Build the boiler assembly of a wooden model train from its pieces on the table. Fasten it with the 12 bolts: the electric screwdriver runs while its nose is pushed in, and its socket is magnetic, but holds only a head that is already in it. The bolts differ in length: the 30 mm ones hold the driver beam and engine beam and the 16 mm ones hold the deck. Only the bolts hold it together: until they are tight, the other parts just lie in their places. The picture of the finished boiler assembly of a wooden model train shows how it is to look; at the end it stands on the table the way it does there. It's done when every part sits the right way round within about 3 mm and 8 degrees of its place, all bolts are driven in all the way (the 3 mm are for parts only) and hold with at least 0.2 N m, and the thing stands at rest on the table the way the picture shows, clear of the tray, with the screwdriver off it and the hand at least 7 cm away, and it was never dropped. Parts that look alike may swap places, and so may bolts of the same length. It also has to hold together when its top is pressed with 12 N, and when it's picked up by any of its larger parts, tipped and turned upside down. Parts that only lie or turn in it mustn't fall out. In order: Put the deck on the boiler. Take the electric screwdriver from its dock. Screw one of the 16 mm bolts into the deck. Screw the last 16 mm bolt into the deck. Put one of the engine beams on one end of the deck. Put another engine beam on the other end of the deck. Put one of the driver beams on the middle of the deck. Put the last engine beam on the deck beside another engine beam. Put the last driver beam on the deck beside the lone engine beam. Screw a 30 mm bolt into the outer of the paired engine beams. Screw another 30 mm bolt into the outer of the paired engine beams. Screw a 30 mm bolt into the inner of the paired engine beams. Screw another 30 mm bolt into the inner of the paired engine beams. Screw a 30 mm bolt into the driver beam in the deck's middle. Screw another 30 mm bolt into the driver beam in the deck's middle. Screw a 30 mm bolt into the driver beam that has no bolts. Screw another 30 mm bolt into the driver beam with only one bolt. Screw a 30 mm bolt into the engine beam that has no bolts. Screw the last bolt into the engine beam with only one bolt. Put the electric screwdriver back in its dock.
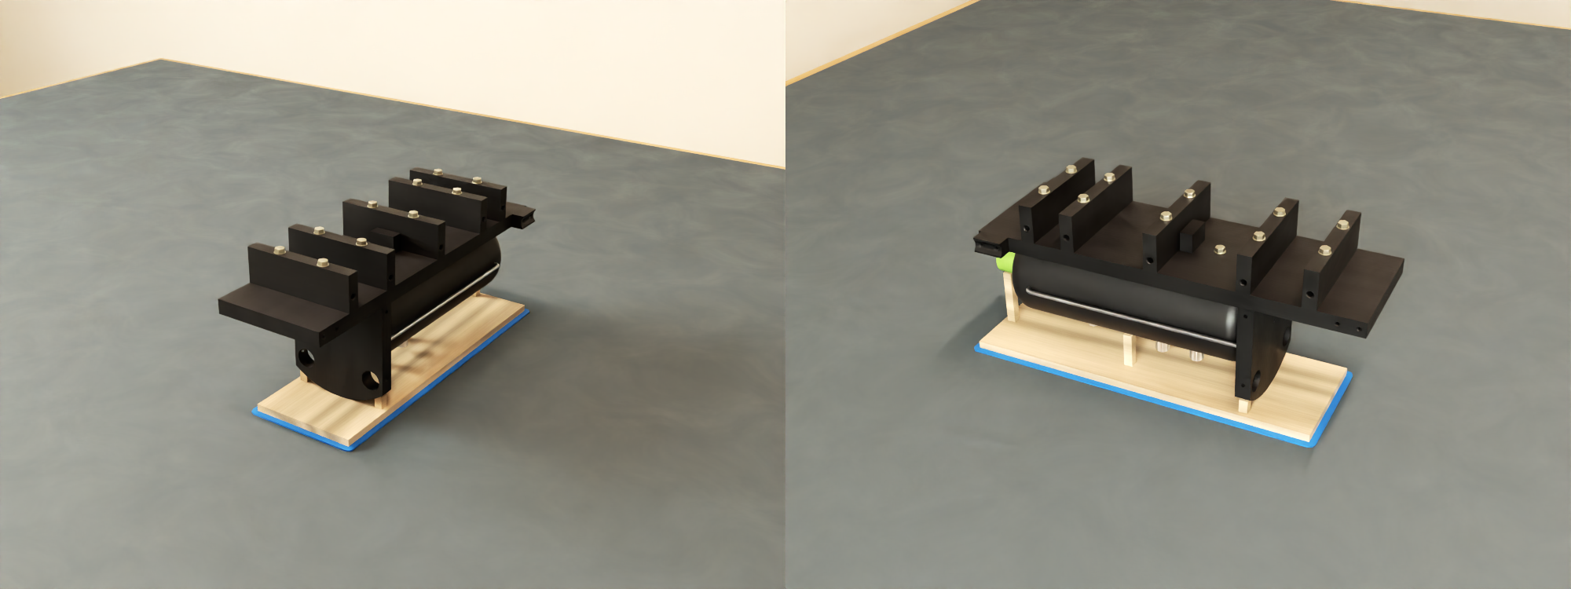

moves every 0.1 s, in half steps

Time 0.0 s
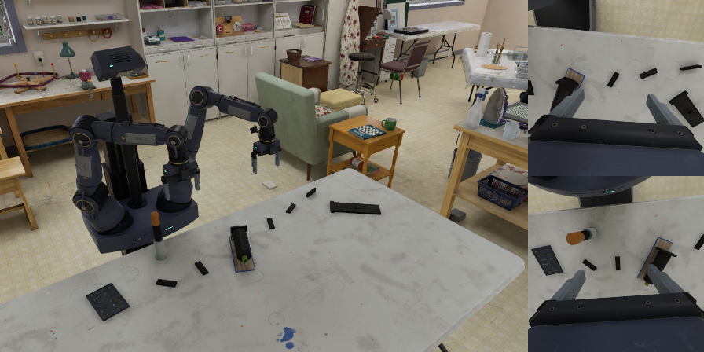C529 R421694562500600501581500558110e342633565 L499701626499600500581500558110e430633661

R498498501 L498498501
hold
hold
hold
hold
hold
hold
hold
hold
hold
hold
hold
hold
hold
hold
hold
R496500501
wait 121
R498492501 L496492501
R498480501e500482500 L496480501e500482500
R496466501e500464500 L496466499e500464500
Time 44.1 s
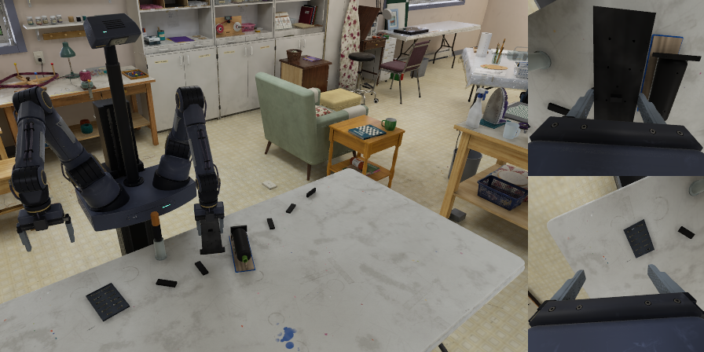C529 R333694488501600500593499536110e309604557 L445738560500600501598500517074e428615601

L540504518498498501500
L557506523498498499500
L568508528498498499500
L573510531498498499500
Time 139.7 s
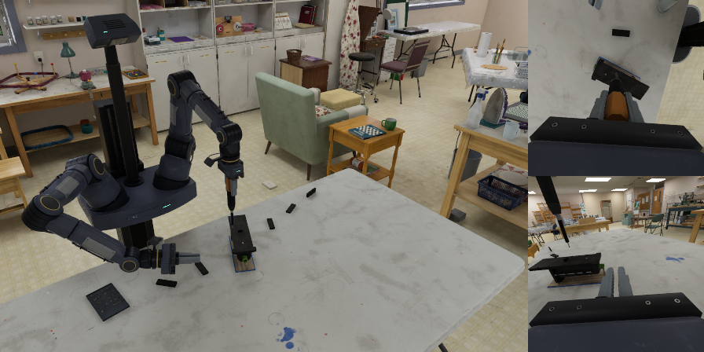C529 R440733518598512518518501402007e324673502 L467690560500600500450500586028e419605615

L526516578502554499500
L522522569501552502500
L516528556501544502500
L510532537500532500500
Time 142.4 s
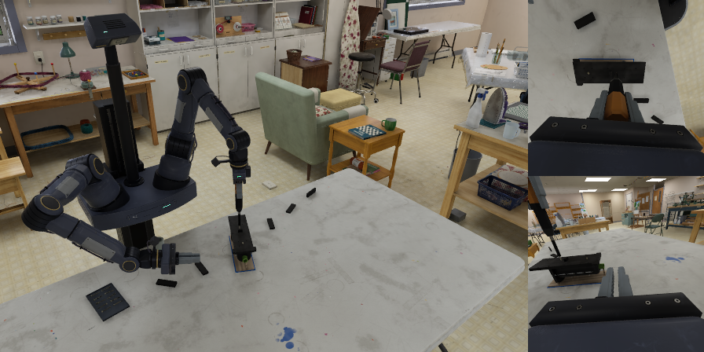C529 R440733518598512518518501402007e324673502 L472704575499600501490499599028e427604624

L500498500
hold
hold
L499498502
L499500502
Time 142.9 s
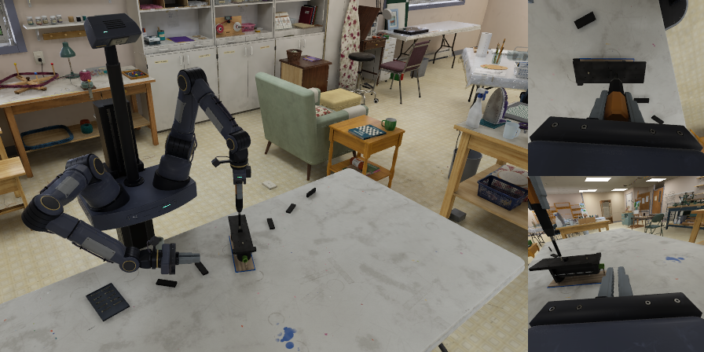C529 R440733518598512518518501402007e324673502 L473704575499600501490499599028e427604624

L499502502
L498502501
L498502501
hold
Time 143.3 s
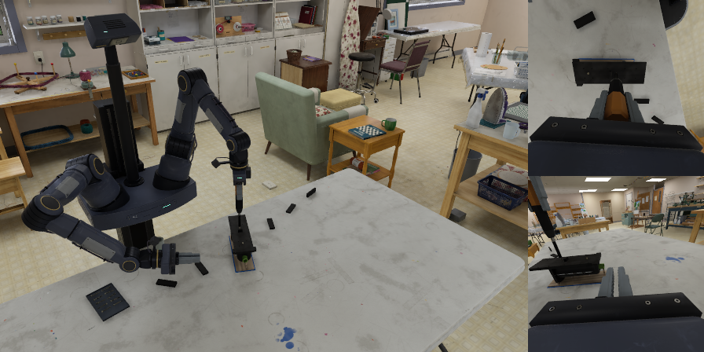C529 R440733518598512518518501402007e324673502 L473705575499600501490499599028e427604623

hold
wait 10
L499500502
L499502502
L501502502
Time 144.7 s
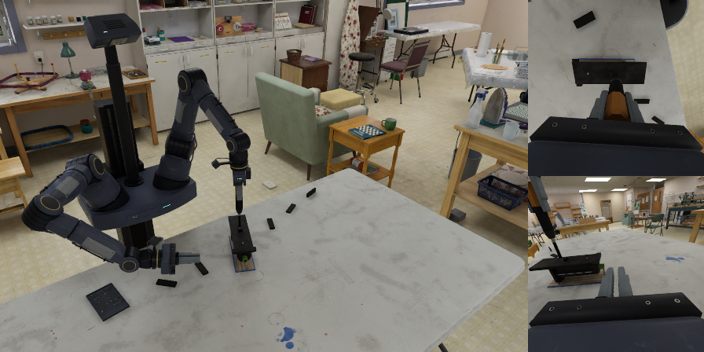C529 R440733518598512518518501402007e324673502 L473706575499600501490499599028e427604623

L500502500
L499500502
hold
L499498502
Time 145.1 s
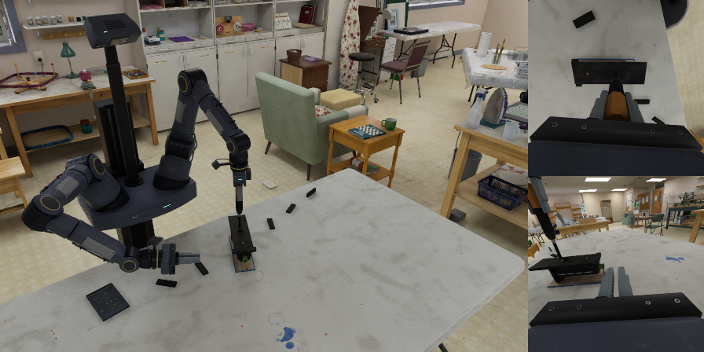C529 R440733518598512518518501402007e324673502 L473706575499600501490499599028e427605622

L500500500
hold
hold
L499498502
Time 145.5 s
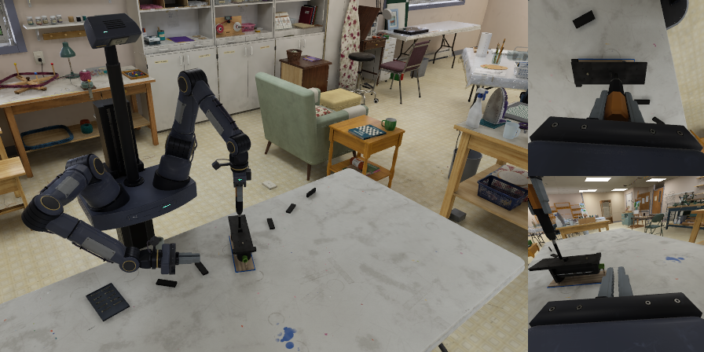C529 R440733518598512518518501402007e324673502 L473707575499600501490499599028e427605622

hold
L499498502499500498500
hold
hold
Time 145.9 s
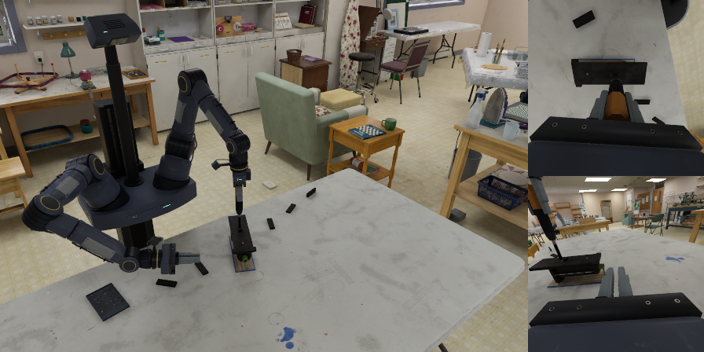C529 R440733518598512518518501402007e324673502 L473707575499600501490499599028e427605622

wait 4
L501500502
L500502500
L501506502
L501508502
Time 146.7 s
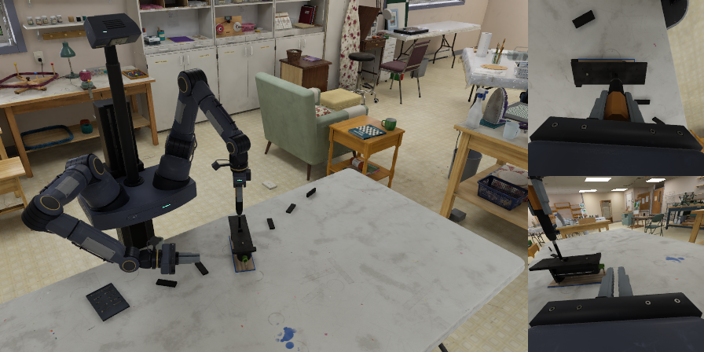C529 R440733518598512518518501402007e324673503 L473707575499600501490499599028e427605622

hold
L501506502
hold
L501506502
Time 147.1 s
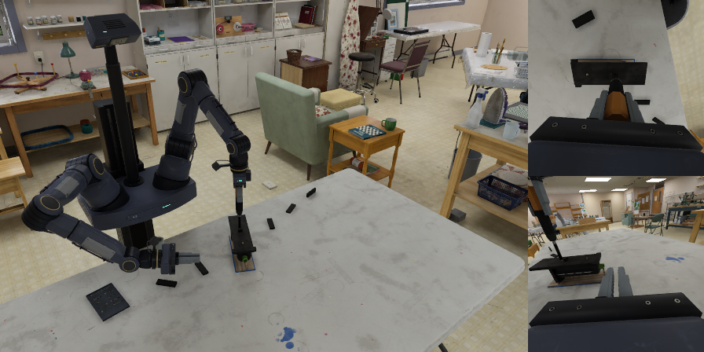C529 R440733518598512518518501402007e324674502 L473708575499600501490499599028e427605621

hold
hold
hold
hold
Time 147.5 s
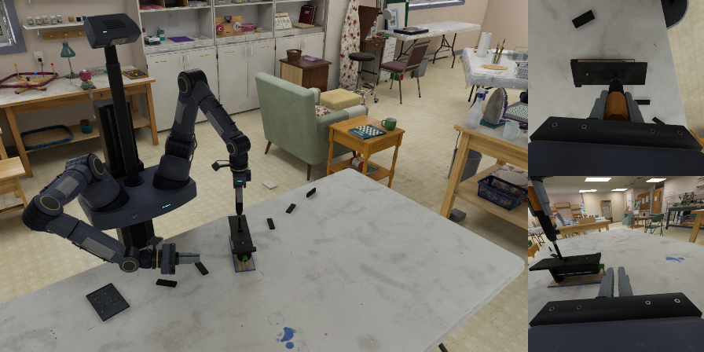C529 R440733518598512518518501402007e324674502 L473708575499600501490499599028e427605621

hold
hold
L501506502
hold
